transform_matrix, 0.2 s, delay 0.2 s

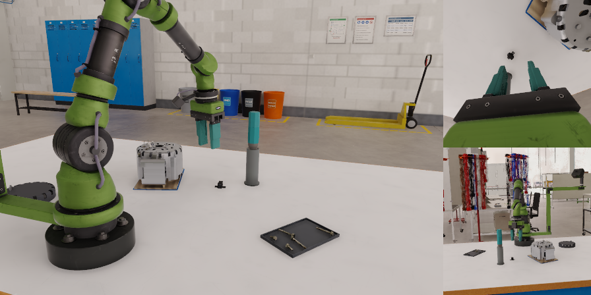R 389 -106 139, 7 -4 -100, 47 88 0, 44. Camera -504 -452 383, 91 31 -26, 33 -94 1
matrix: -0.877 0.475 0.074 0.389 0.474 0.880 -0.036 -0.106 -0.082 0.004 -0.997 0.139; gripper: 0.044

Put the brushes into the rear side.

matrix: -0.777 0.630 0.009 0.405 0.630 0.777 -0.010 -0.149 -0.013 -0.002 -1.000 0.093
